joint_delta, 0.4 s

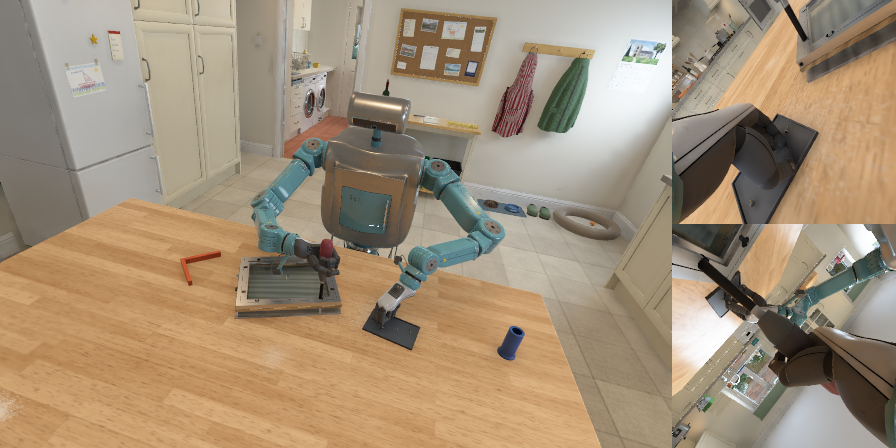R joints 74 20 -49 66 -46 52 15, 680 13 950, 70 71 -1, -71 70 4, 0, tips 35 63 103, 19 35 71, 5 35 70. L joints 79 44 -74 94 61 -53 18, 613 167 758, 0 0 -100, -83 56 0, 0, tips 17 -38 106, 19 -57 107, 6 -44 74. Torso joints 170. Base. Camera 1406 153 1501, -86 -18 -48, -26 96 10

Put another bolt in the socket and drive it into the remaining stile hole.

R497498500496500502495500t499503499i503511485m500510489 L500500500499500499499501t500497500i500506500m500500500
